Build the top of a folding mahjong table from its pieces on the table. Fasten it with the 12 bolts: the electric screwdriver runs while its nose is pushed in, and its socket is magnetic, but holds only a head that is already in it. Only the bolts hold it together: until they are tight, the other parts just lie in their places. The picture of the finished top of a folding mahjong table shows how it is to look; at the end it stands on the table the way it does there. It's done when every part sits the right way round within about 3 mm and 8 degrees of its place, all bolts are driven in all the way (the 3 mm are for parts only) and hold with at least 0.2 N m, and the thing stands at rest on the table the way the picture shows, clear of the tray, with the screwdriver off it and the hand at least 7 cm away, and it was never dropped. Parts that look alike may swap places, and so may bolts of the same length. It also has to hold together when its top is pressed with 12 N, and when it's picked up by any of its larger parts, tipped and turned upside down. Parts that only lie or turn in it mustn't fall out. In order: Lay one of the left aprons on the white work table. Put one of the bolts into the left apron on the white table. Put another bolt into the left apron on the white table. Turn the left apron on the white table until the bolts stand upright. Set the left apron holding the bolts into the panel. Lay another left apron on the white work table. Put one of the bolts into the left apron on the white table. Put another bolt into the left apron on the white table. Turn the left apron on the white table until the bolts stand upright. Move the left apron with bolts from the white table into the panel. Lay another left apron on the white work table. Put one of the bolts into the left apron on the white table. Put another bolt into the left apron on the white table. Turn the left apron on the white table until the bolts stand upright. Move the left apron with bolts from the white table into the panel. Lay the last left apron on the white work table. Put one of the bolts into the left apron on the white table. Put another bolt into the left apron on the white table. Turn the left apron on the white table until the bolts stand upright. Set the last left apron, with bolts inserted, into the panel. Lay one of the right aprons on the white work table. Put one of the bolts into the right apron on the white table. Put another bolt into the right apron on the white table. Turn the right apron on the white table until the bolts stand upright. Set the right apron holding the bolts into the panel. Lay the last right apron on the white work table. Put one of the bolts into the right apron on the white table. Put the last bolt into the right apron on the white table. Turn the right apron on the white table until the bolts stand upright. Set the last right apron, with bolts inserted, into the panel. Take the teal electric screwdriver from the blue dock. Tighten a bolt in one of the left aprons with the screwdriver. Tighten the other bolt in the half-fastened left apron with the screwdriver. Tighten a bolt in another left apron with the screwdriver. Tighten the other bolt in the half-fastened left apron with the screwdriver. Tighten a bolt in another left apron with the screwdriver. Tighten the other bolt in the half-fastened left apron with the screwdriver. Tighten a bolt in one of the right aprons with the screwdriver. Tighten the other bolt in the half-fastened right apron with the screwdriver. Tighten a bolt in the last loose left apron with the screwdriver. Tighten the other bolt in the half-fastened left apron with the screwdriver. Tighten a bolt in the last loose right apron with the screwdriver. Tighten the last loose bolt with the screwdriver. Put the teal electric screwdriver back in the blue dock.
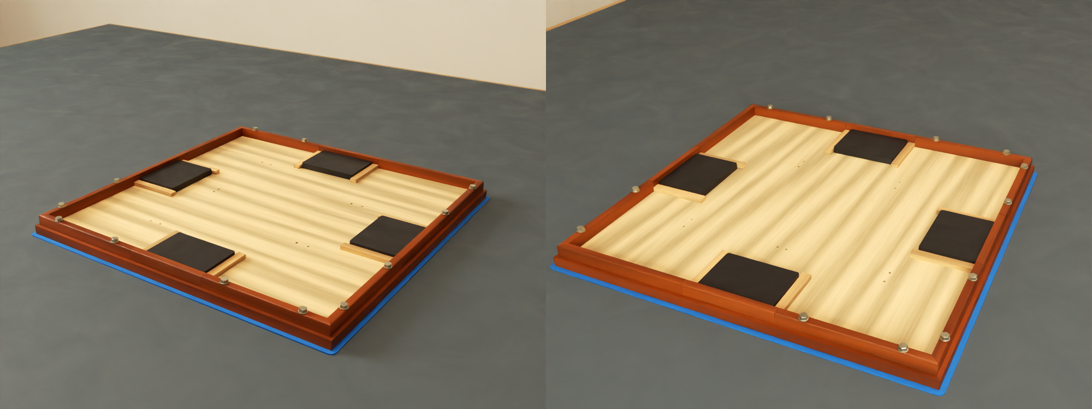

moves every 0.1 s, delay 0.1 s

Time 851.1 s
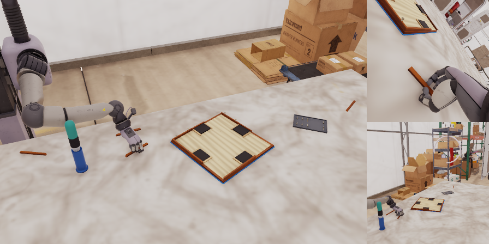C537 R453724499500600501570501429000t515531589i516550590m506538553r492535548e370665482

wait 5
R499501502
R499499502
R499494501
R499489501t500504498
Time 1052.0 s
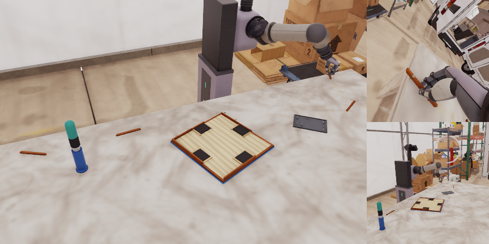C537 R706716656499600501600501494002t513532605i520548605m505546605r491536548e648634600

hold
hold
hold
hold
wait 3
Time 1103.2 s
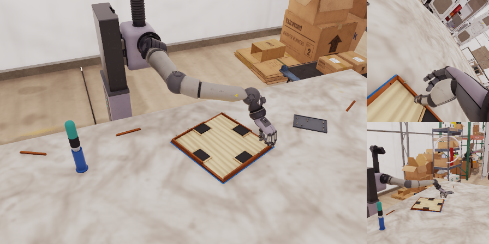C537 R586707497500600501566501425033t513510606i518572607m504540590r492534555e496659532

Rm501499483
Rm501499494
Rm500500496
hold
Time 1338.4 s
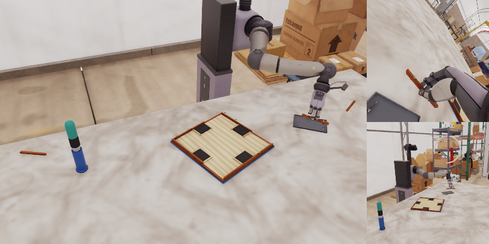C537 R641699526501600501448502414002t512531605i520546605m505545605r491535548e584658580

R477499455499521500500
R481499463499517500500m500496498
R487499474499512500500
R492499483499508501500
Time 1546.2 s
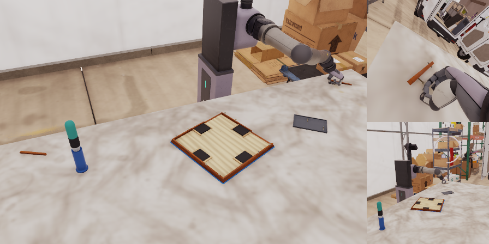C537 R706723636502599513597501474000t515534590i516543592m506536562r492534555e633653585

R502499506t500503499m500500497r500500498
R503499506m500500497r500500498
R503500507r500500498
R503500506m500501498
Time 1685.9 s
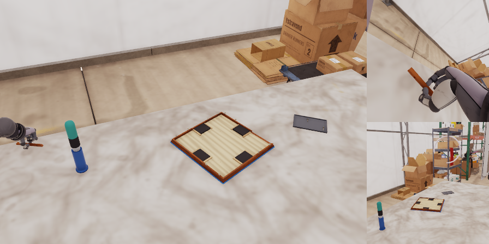C537 R348707492500600501511499599000t515530590i515549591m505538553r491536547e276675455

R508468501500509500500
R513482501500515500500
R518493501500520500500
R519498501500522500500
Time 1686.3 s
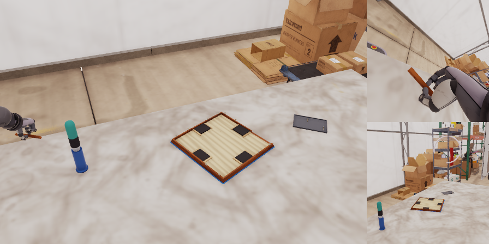C537 R351699492499600501522499597000t515530590i515549591m505538553r491536547e278675455

R520499501500522500500
R520499502500522500500
R520500502500523500500
R520500501500523500500
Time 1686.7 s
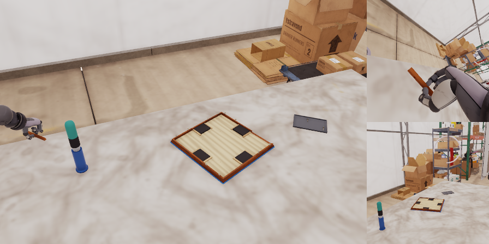C537 R358699493499600501547500588000t515530590i515549591m505538553r491536547e279674454

R520500501500523500500
R520500501500522499500e505499500
R519500502500522499500
R519499503500522499500
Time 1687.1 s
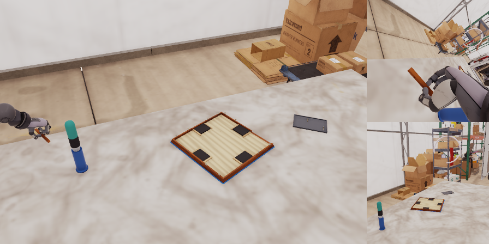C537 R365699493499600501570500572000t515530590i515549591m505538553r491536547e280672454

R518499505500523500500
R518499506500523500500
R518499507500523500500
R519499508500523500500
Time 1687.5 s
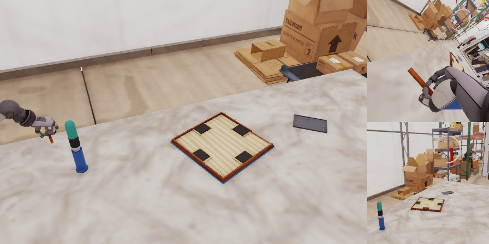C537 R371699494499600502586500550000t515530590i515549591m505538553r491536547e283670454

R519499508500522500500
R518499507499522499500
R518499507499523499500
R518499507500523500500
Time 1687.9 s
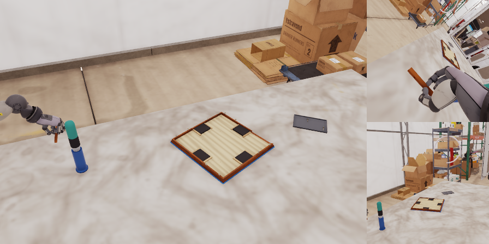C537 R377699496499600501597501525000t515530590i515549591m505538553r491536547e289667453

R518499507500523500500
R518500507500523500500
R515500508500523499500
R511499508500523499500
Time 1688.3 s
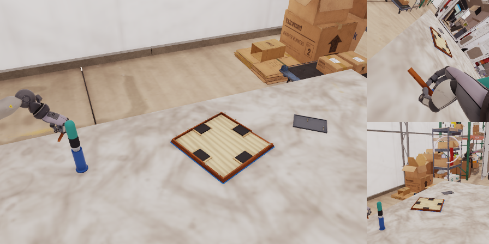C537 R383700498499600501600501498000t515530590i515549591m505538553r491536547e298663454

R505499509500522500500
R502499509500522500500
R501499510500522500500
R501500510500523500500
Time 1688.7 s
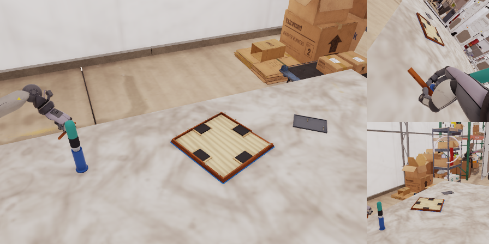C537 R385700502499600502595501468000t515530590i515549591m505538553r491536547e307658456

R501500510499523500500
R500499509499523500500
R500499509500522500500
R500499510500522500500
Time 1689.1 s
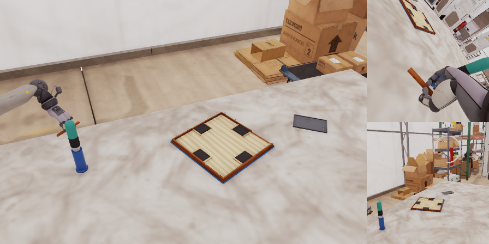C537 R385700504499600501584501446000t515530590i515549591m505538553r491536547e314654459

R500499510500523500500
R501499510500523500500
R504499509500523500500t500506498
R508499507500522500500
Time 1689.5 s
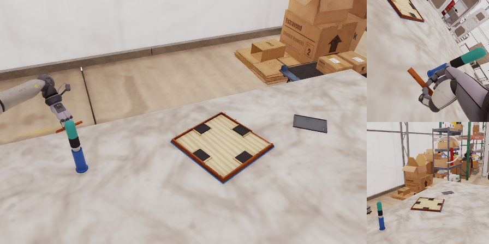C537 R386700508499600501564501423000t515530590i515549591m505538553r491536547e324649466

R511499506499522500500
R512500506500522500500
R512499506500523500500i501494496
R512499506500523500500
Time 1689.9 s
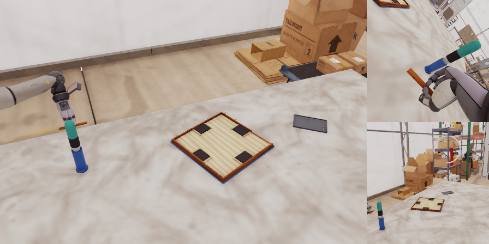C537 R390700510499600501541501409000t515531590i515549591m505538553r491536547e332645473

R512498506500522500500
R512499506500522500500
R512499506500522500500
R512499506500521500500
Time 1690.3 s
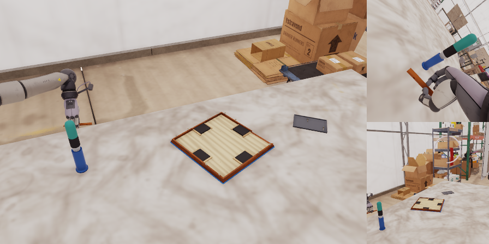C537 R394700512499600501515501401000t515531590i515549591m505538553r491536547e339643482

R510499505500519500500e513492523
R508499504499516499500
R506499503499512499500e507490516
R503499502500508500500
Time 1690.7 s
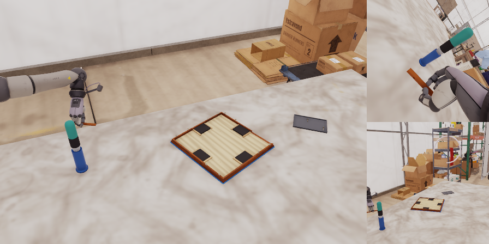C537 R397700513500600501494501400000t515531590i515549591m505538553r491536547e343640489

R502499501500504500500
Rt501506497
hold
hold
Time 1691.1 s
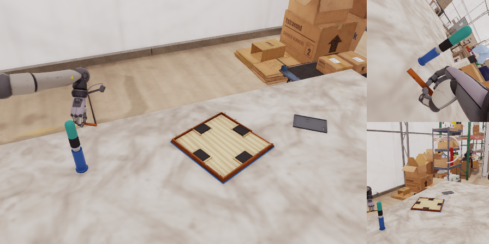C537 R398700513500600501490501400000t515530590i515549591m505538553r491536547e343639491

hold
hold
B501500500
B503500500
R499499501 B507500500
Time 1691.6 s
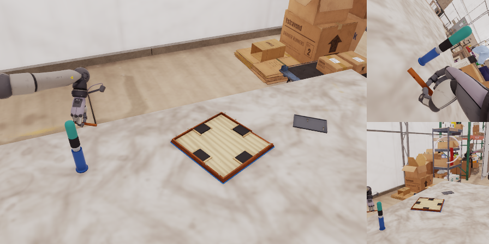C537 R398700513500600501491501400000t515530590i515549591m505538553r491536547e343639491

B511500500
B515500500
B519500500
B522500500
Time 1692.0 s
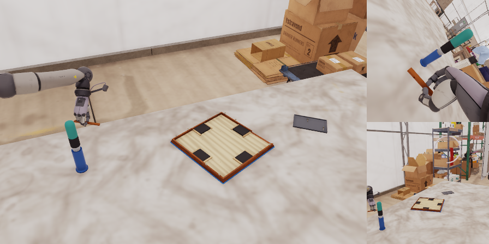C537 R403700515500600501491501400000t515530590i515549591m505538553r491536547e349639493

B526500500
B529500500
B533500500
B536500500
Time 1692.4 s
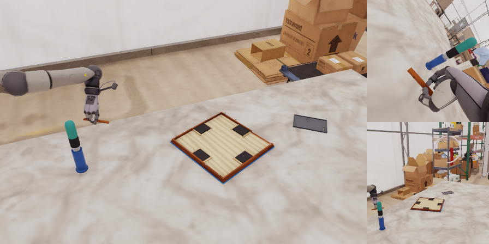C537 R413700519500600501491501400000t515530590i515549591m505538553r491536547e360639497

B540500500
B543500500
B547500500
B549500500
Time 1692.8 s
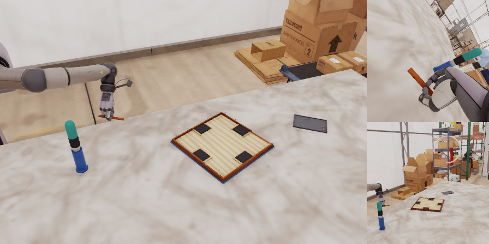C537 R427700525500600501491501400000t515530590i515549591m505538553r491536547e372639502

B552500500
B555500500
Ri501494497 B558500500
B560500500
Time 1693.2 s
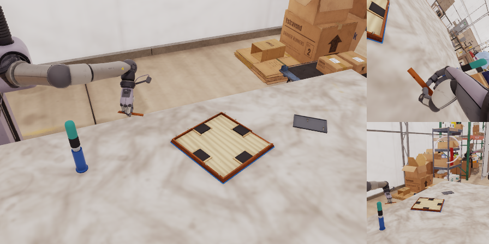C537 R447700533500600501491501400000t515530590i515549591m505538553r491536547e393639510

B563500500
B565500500
B567500501
B569500501
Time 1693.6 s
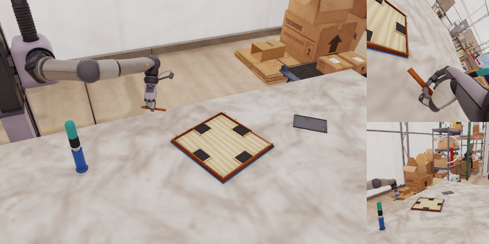C537 R475700544500600501491501400000t515530590i515549591m505538553r491536547e424639522

B571500500
B572500500
B574500500
B575500500
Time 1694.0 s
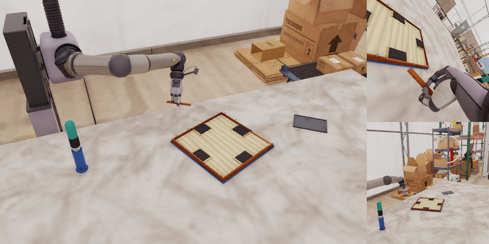C537 R503700555500600501491501400000t515530590i515549591m505538553r491536547e452639534

B576500500
B577500500
B578499500
B578499500
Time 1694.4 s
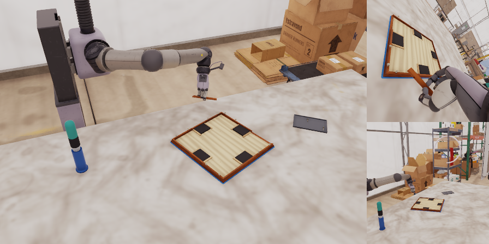C537 R533700567500600501491501400000t515530590i515549591m505538553r491536547e482639545

B579500500
B579500500
B579500500
B579500500
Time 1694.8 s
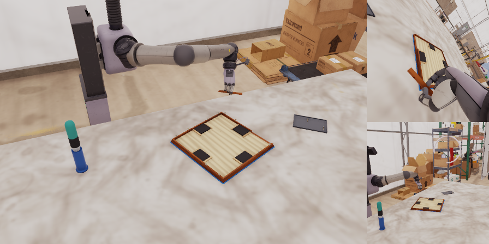C537 R560700577500600501491501400000t515530590i515549591m505538553r491536547e506639554

B578500500
B578500500
B577500501
B576500501
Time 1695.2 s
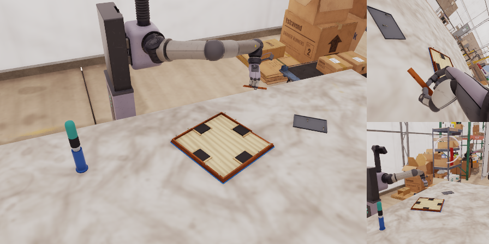C537 R595700591500600501491501400000t515530590i515549591m505538553r491536547e544639570

B575500500
B574500500
B572500500
B570500500
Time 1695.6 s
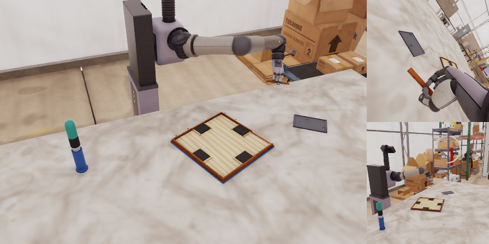C537 R621700601500600501491501400000t515530590i515549591m505538553r491536547e566639578

B569500500
B567500500
B565500500
B562500500
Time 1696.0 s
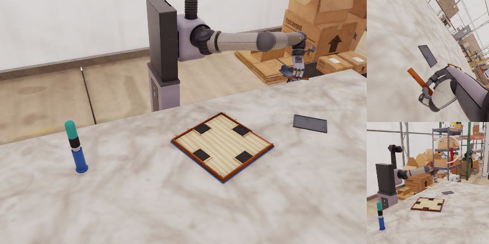C537 R651700613500600501491501400000t515530590i515549591m505538553r491536547e600639592

B560500500
B557500500
B555500500
B552500500
